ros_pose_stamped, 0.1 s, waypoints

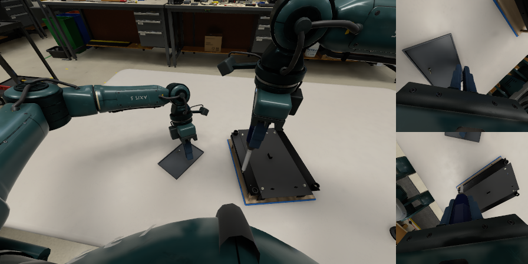R 366 -66 1006, 0 -1 -100, 99 -13 0, 29. L 437 103 808, -33 -21 -92, -78 -48 39, 6. Base. Head 10 45. Camera 110 14 1258, 70 12 -71, 17 -98 0
right_pose: {position: {x: 0.3660, y: -0.0662, z: 1.0062}, orientation: {x: 0.752, y: 0.659, z: -0.003, w: 0.001}}
right_gripper: {position: 0.0287}
left_pose: {position: {x: 0.4366, y: 0.1025, z: 0.8080}, orientation: {x: 0.855, y: -0.478, z: -0.096, w: 0.174}}
left_gripper: {position: 0.0063}
base: {forward: 0.0000, left: 0.0000, turn_left: 0.000}
head: {pan: 0.174, tilt: 0.787}

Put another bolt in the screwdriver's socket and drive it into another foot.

right_pose: {position: {x: 0.3493, y: -0.0925, z: 0.9947}, orientation: {x: 0.658, y: 0.753, z: -0.003, w: 0.002}}
right_gripper: {position: 0.0002}
left_pose: {position: {x: 0.4548, y: 0.1342, z: 0.8027}, orientation: {x: 0.887, y: -0.422, z: -0.186, w: 0.026}}
left_gripper: {position: 0.0081}
base: {forward: 0.0003, left: 0.0001, turn_left: 0.000}
head: {pan: 0.166, tilt: 0.804}
